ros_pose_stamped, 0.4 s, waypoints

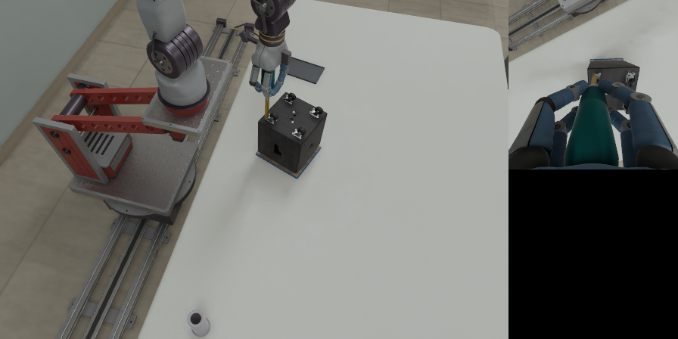R 612 -103 302, -1 -2 -100, 36 93 -3, 13, tips 19 -14 146, 18 15 146, -18 5 143, -18 -5 142. Base. Camera 764 -795 1001, -14 52 -84, 96 27 0
pose: {position: {x: 0.6120, y: -0.1026, z: 0.3024}, orientation: {x: -0.181, y: -0.983, z: 0.013, w: 0.002}}
gripper: {position: 0.0135}
thumb: {thumb_x: 0.0190, thumb_y: -0.0140, thumb_z: 0.1457}
index: {index_x: 0.0184, index_y: 0.0154, index_z: 0.1457}
middle: {middle_x: -0.0184, middle_y: 0.0055, middle_z: 0.1426}
ring: {ring_x: -0.0184, ring_y: -0.0050, ring_z: 0.1421}
base: {forward: 0.0000, left: 0.0000, turn_left: 0.000}

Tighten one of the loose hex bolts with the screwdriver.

pose: {position: {x: 0.6104, y: -0.1020, z: 0.2999}, orientation: {x: -0.181, y: -0.983, z: 0.013, w: 0.002}}
gripper: {position: 0.0006}
thumb: {thumb_x: 0.0187, thumb_y: 0.0075, thumb_z: 0.1348}
index: {index_x: 0.0224, index_y: -0.0156, index_z: 0.1287}
middle: {middle_x: -0.0184, middle_y: -0.0160, middle_z: 0.1302}
ring: {ring_x: -0.0184, ring_y: 0.0156, ring_z: 0.1307}
